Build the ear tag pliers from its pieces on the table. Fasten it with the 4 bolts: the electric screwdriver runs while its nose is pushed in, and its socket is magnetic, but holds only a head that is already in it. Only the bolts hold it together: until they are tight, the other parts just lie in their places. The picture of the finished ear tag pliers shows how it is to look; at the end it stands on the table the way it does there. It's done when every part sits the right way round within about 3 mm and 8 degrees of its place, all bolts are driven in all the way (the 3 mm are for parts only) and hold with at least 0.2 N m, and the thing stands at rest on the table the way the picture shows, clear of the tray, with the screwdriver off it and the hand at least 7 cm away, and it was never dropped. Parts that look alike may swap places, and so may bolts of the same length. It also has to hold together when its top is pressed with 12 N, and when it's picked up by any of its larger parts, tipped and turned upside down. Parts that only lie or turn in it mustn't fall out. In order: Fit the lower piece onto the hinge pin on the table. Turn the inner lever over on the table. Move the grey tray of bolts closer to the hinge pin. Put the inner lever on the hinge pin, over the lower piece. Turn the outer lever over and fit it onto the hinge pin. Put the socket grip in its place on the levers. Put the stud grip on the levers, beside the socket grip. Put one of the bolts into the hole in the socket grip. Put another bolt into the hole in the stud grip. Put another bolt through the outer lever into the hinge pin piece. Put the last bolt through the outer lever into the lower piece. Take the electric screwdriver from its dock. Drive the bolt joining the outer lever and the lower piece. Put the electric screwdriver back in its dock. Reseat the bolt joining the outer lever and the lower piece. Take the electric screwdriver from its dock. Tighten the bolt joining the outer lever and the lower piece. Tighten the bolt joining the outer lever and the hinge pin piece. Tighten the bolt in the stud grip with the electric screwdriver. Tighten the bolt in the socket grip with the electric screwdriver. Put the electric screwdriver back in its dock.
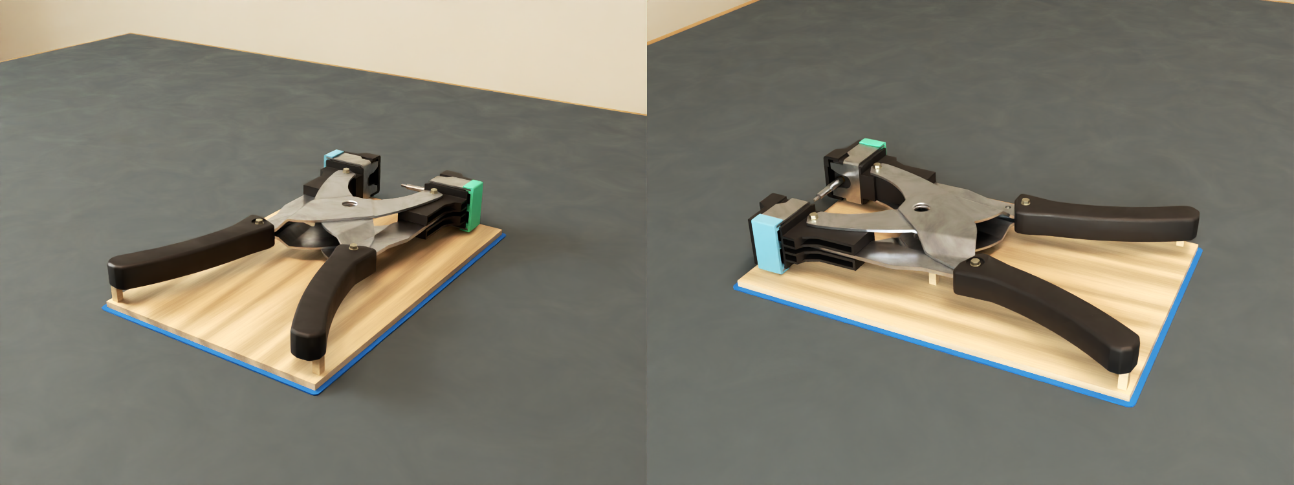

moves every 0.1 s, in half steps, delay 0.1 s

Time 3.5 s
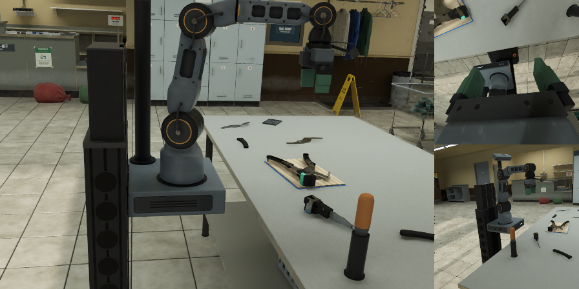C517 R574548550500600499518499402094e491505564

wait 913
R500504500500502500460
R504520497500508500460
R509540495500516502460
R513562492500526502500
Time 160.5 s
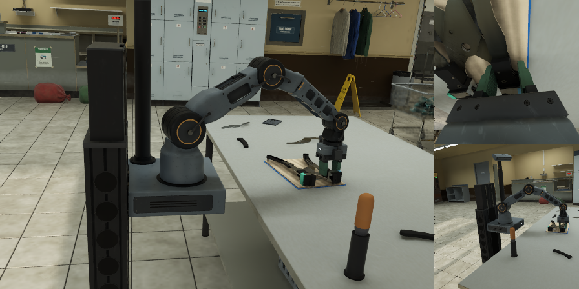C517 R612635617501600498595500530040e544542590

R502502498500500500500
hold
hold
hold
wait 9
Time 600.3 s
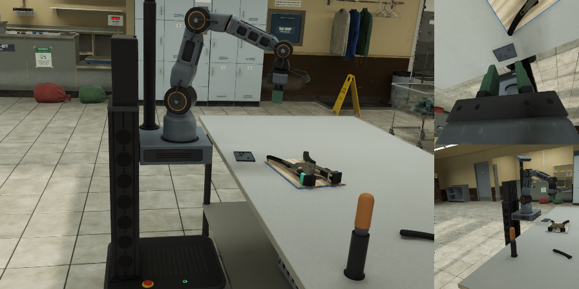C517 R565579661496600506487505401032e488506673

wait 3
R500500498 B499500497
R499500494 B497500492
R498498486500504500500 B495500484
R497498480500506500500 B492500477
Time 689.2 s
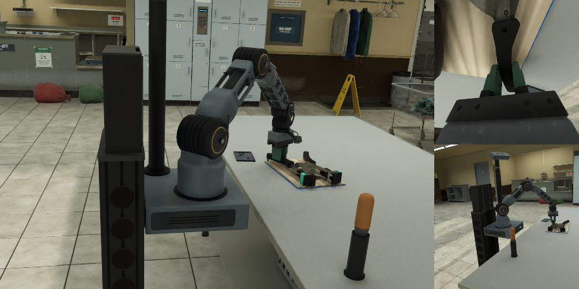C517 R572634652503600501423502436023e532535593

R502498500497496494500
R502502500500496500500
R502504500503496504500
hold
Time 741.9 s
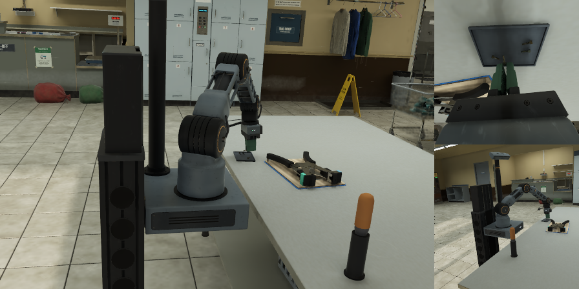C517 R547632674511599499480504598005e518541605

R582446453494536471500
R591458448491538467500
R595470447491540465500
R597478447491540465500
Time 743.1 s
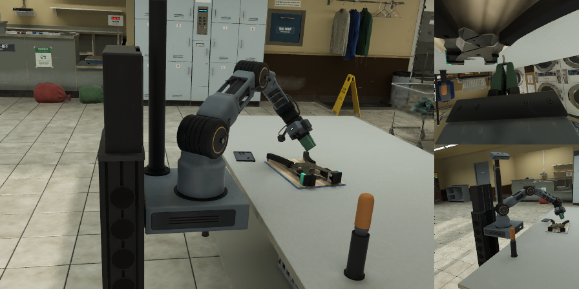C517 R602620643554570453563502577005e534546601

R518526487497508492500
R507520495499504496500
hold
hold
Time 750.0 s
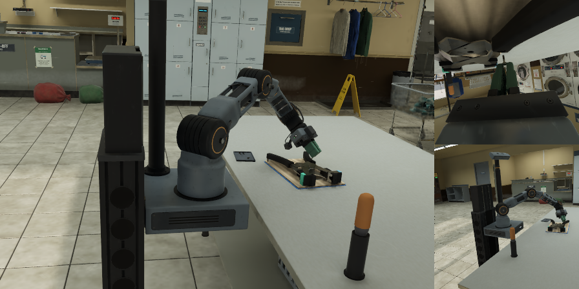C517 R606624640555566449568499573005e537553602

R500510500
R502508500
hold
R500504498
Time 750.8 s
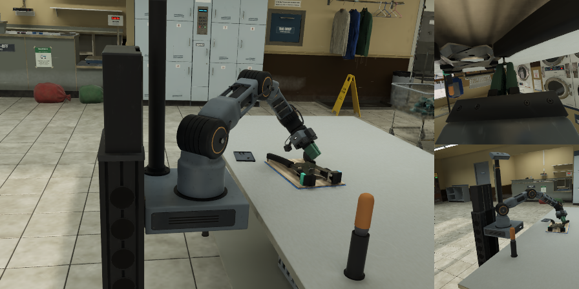C517 R606626640555566449568500573005e537554603

R504502501
R506502501
R504502499
R502502498
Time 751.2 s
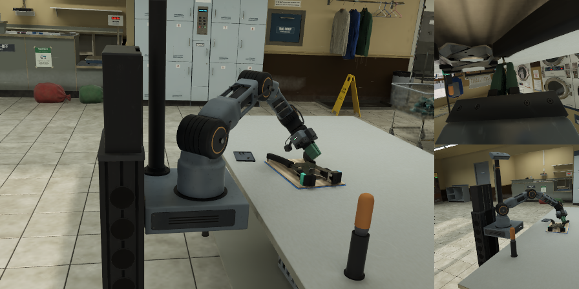C517 R606626640555566449568501573005e538555603

R499502496
R499504496
hold
R504502499
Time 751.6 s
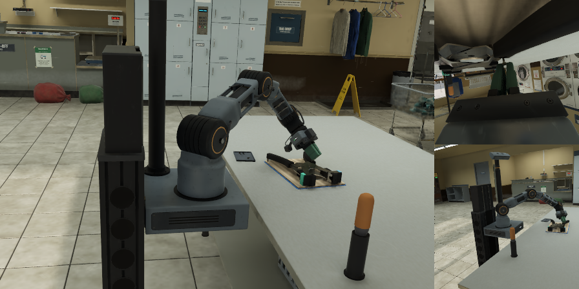C517 R606627640555566449568500573005e538554603

R502498502493500491500
R498496502481500481500
R494496503476500473500
R494496503474500474500
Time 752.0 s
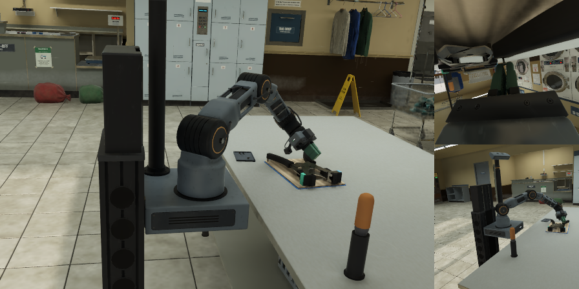C517 R606626640560557444568500573005e537557604

R494498503476500473500
R495498505476500475500
R495498505476500475500
R495500507476500477500
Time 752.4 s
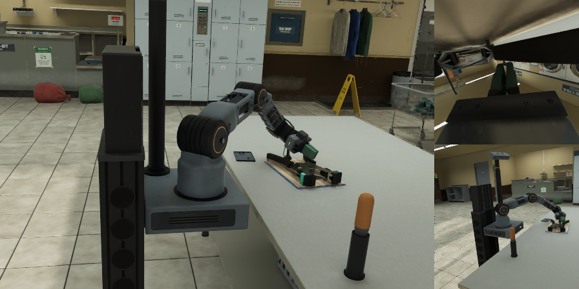C517 R605626641568538437568500573005e535565608

R495500507478500477500
R495500505481500481500
R496500503488500486500
R498502502
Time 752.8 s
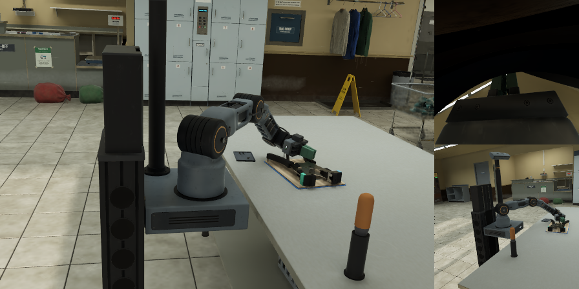C517 R603626643572515432568500573005e534575611

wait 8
R500500500500500500514
R500500500500500500508
hold
hold
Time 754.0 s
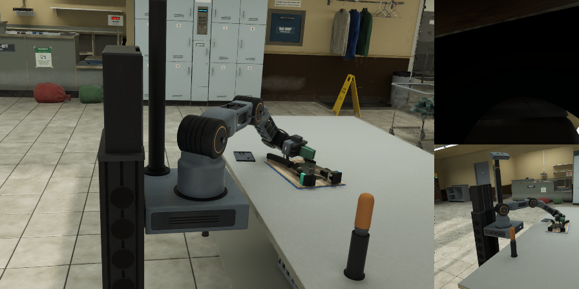C517 R603626643572513432568500573005e533577611

hold
hold
hold
hold
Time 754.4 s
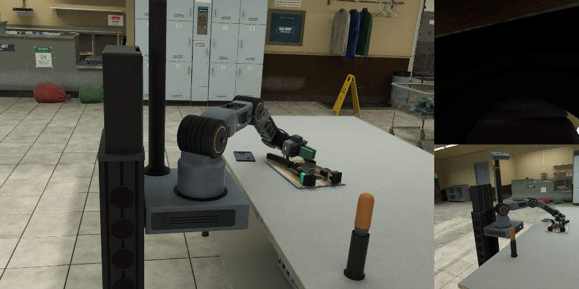C517 R603626643572513432568500573013e533577611

hold
hold
hold
hold
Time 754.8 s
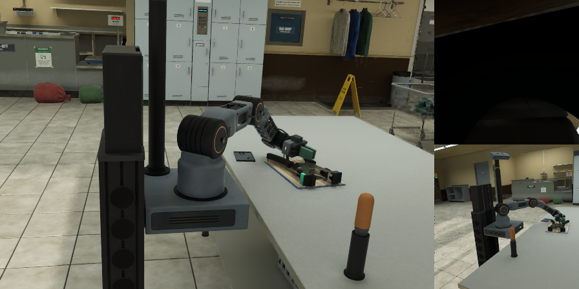C517 R603626643572513432568500573013e533577611

hold
hold
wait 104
R498492500
R496484501500500500507
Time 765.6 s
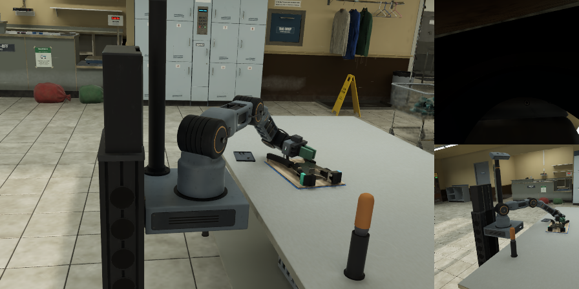C517 R603626643572513432568500573013e533577611

R486474502506506501500
R474470504514514502500
R455470511527524504500
R440478515537532505500
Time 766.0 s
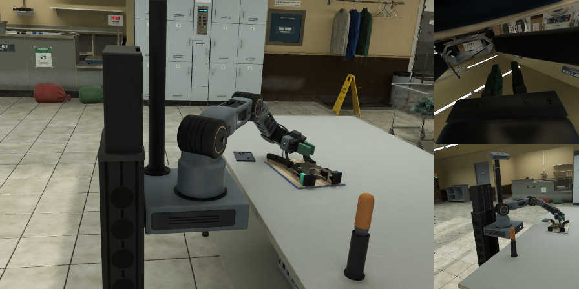C517 R600621643569517430572497570020e532573611

R426488519543540506500
R420498520548544507500
R414504523552546506500
R413504525552546506500
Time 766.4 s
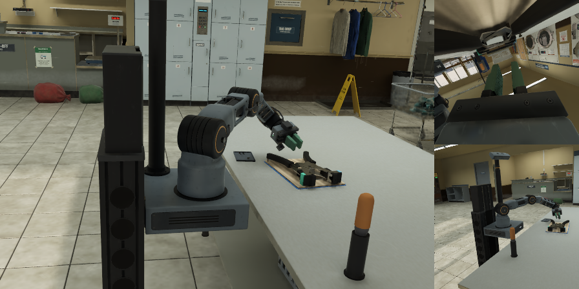C517 R588618646552538423585484550020e529570612

R413506527552546506500
R413506529552548508500
R413510529552548508500
R412514531552548508500
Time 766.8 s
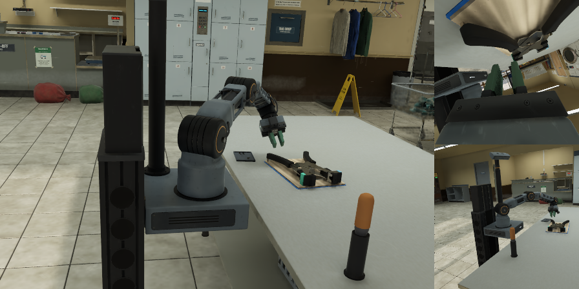C517 R568620652522571433597477508020e526560611

R412522533552548506500
R418530534552546506500
R427536529548542507500
R439540523539536506500
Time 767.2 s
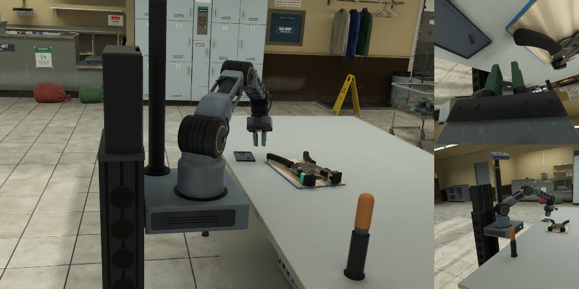C517 R550624659500591460594486469020e522546606

R456536517529526504500
R472530512519518503500
R487518506510510502500
hold
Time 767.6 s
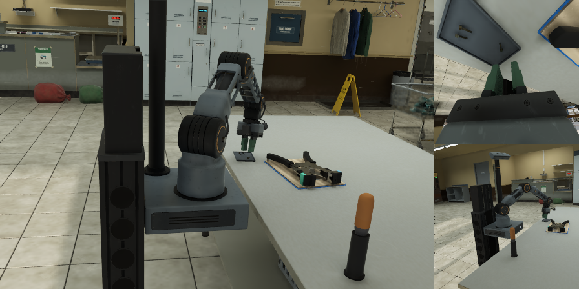C517 R540632663491598481586498450020e520540603

R500500500502500500500
hold
hold
hold
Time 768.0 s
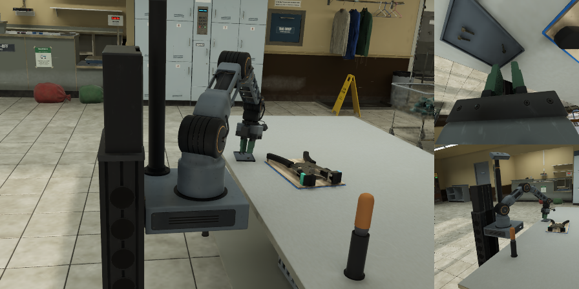C517 R540633663491598483586499448020e520540603

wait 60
R500500500500500500490
R500504500
R500508500
R502510500
R502512500
R502512500502500500500
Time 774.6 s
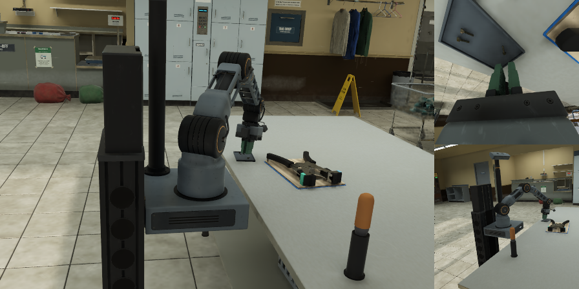C517 R540634663491598483586499448010e520540604

R500512498
R500512498
R500514500
R500512500
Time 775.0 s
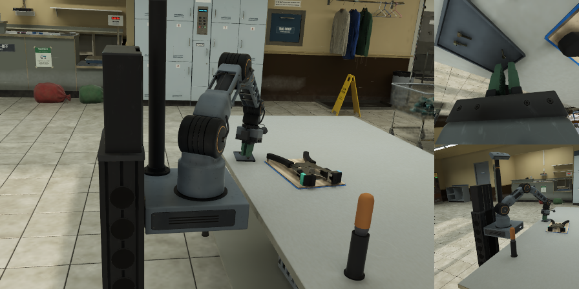C517 R540636663491598484586500448010e520541604

R500512500
R500510500
R500510500
R500506500
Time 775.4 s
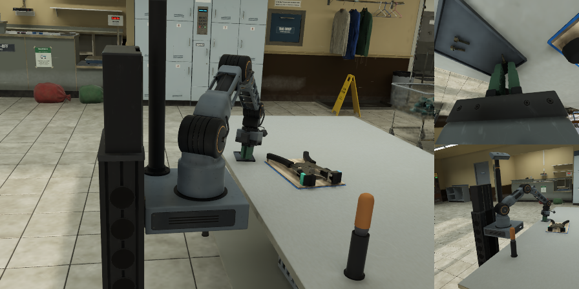C517 R540639663491598484586500449010e521543605

R500504500
R500502500500500500503
R500502500500500500503
R500502500500500500503
R500502502502500500503
R502502502502500500503
R503502504500500502503
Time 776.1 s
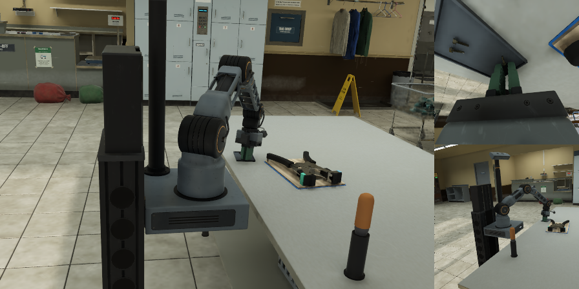C517 R540640663491598484586500448010e521543605

R502502502500500502490
R502502500500500500500
hold
hold
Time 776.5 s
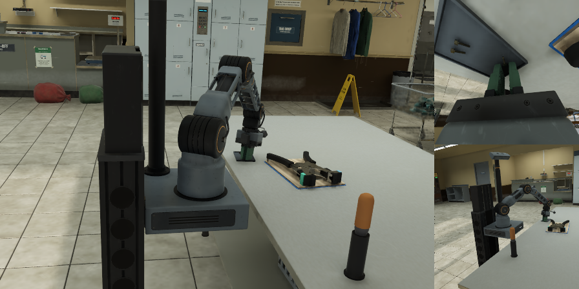C517 R540640664490598484586500448013e521543605

hold
hold
hold
hold
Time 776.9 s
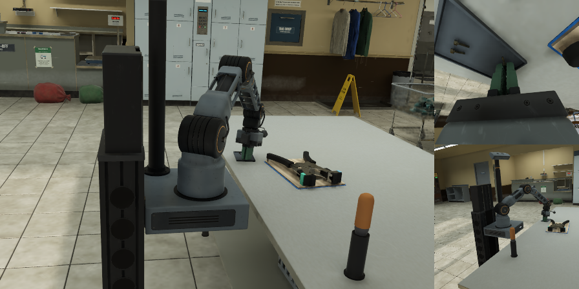C517 R540640663491598485586500448006e521543605

hold
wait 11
R500498500
R500492500
R504482497498496500500
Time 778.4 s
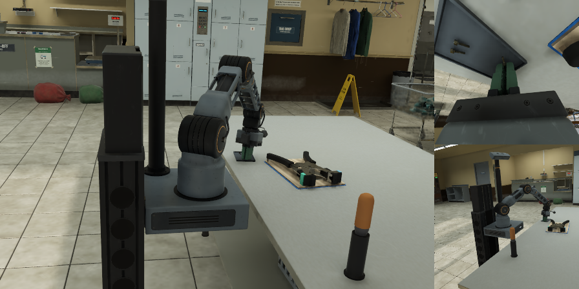C517 R540640663491598484586500448005e521543605

R511472492493488497500
R520466487489476494500
R529462477485464492500
R536462470478454491500
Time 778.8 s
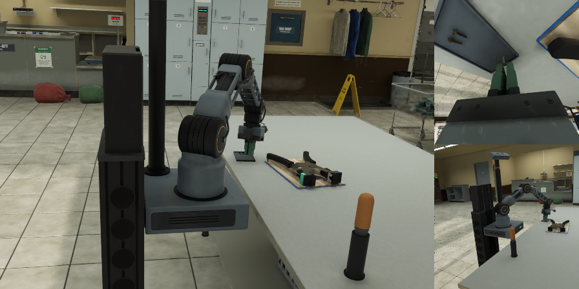C517 R542635662494598480590496456005e521542604

R545462465474446488500
R548464467474442486500
R550464466474440486500
R550466466472440486500
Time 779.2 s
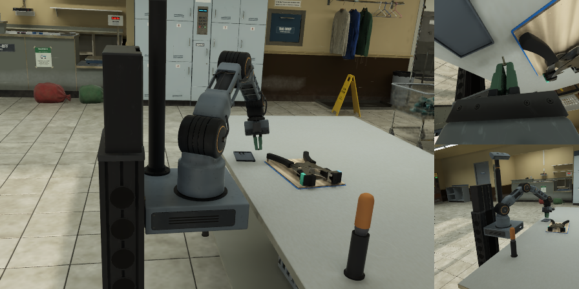C517 R553626655515592464599483499005e520540603

R550472466472440486500
R550478468472438486500
R550484470474438486500
R550488472474440486500
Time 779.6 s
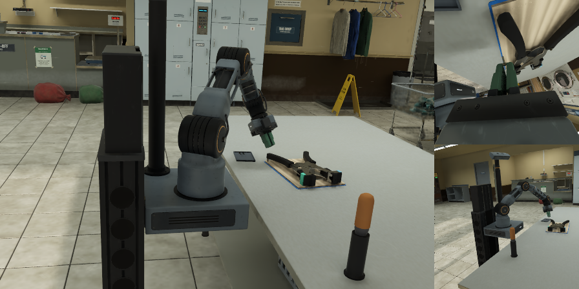C517 R563620648541581458587478544005e519536601

R550492470474440486500
R550494470473440484500
R548496473474440486500
R547496475472440486500
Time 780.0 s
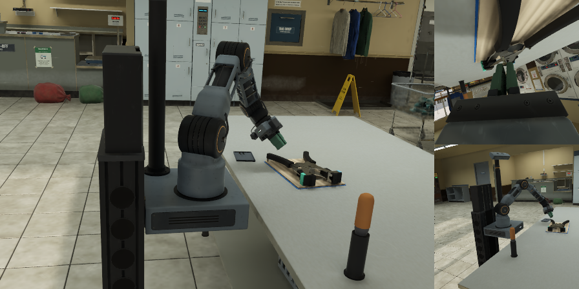C517 R572619643563570465563481576005e518532597

R545500473474442486500
R539506476476448487500
R532516481480456491500
R523522489487468494500
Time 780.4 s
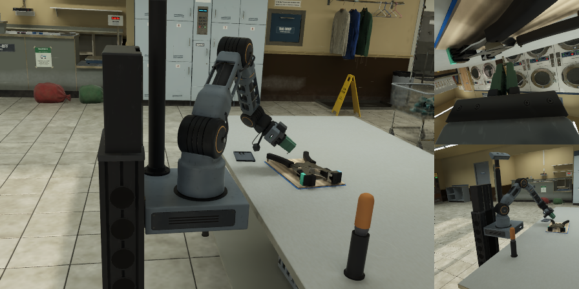C517 R582619638580557483525494597005e519528593

R511524494493482495500
R504520497496492499500
R500512500
hold
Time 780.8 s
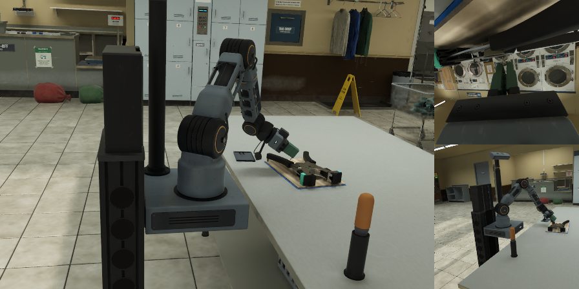C517 R585623637584554492509501600005e521529593

hold
R500500500
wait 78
R500502500
R500506500
R500510500502500498500
R500510500
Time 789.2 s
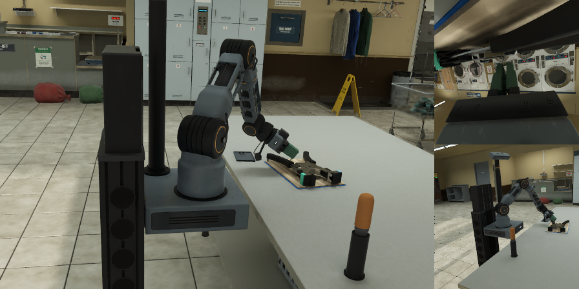C517 R585624637584554492509501600005e522530594

R500506500
hold
R502502498
R501502496
hold
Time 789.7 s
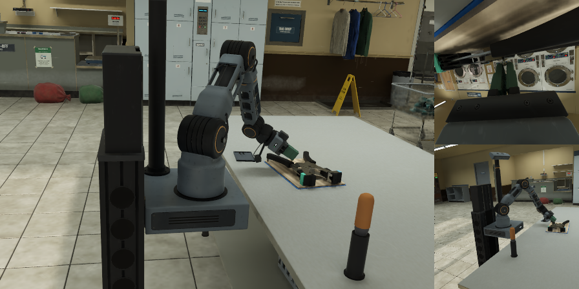C517 R585625637584553492509500600005e522530595

R502502500
R504502501
R505502503
hold
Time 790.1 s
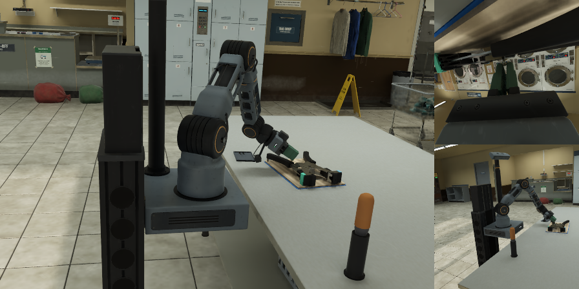C517 R585625637584553492509500600005e522530595

R502502500
R502502498
R501502496
R501502496
